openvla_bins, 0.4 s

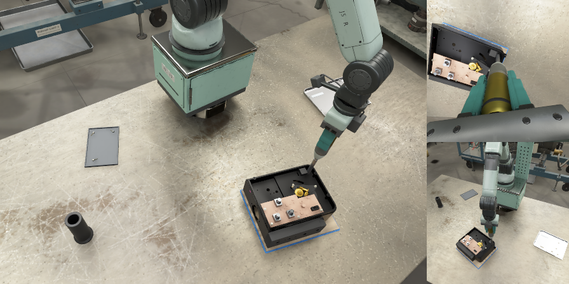R 286 -6 800, -7 59 80, 64 -59 49, 33. Camera 829, 8 -60 -80

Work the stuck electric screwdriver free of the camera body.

128 128 128 128 128 128 63
